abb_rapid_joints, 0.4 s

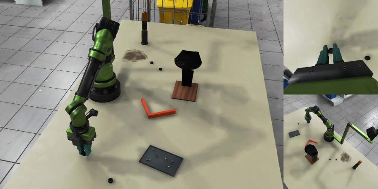R joints 53 40 -36 103 15 57 -26, 68 -417 32, 0 3 -100, 100 -6 0, 18. Camera 465 -1109 898, -19 77 -61, 97 23 -1
MoveAbsJ [53.1,39.5,-36.5,103.0,15.4,57.3,-26.3], vmax, fine, tool0;
g_MoveTo 18.1;

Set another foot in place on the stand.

MoveAbsJ [46.7,34.8,-37.8,102.4,5.4,75.1,-21.4], vmax, fine, tool0;
g_MoveTo 15.5;
